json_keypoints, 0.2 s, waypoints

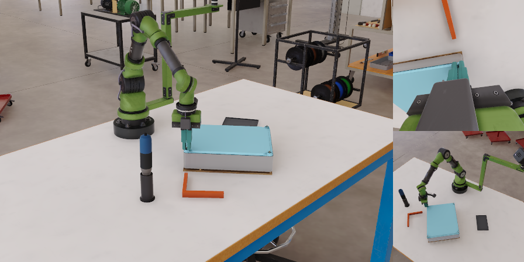R 412 -91 100, 0 0 -100, -76 -65 0, 5. Camera 1523 -1155 803, -65 65 -39, 71 71 0
{"arm": {"points": [411.7, -91.4, 219.9, 421.3, -83.3, 99.9, 402.0, -99.6, 99.9]}}

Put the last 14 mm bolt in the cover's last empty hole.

{"arm": {"points": [411.8, -91.4, 218.4, 421.1, -83.5, 98.4, 402.3, -99.5, 98.5]}}
